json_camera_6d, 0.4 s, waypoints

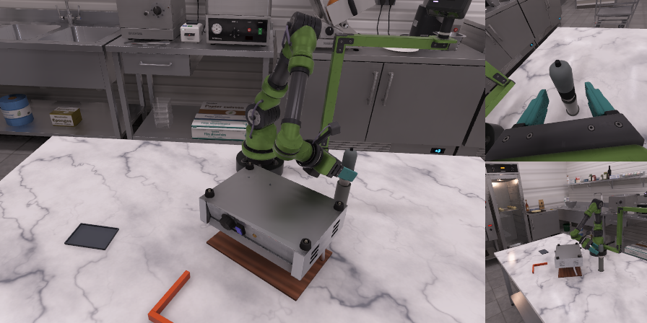R 267 18 916, 75 26 61, 44 49 -75, 70. Camera 666, 2 -85 -53
{"arm": {"position": [0.267, 0.018, 0.916], "rotation": [0.494, -0.834, -0.247, 0.443, 0.486, -0.753], "gripper": 0.070}}

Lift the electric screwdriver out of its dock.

{"arm": {"position": [0.286, 0.017, 0.926], "rotation": [0.494, -0.833, -0.247, 0.442, 0.486, -0.754], "gripper": 0.070}}
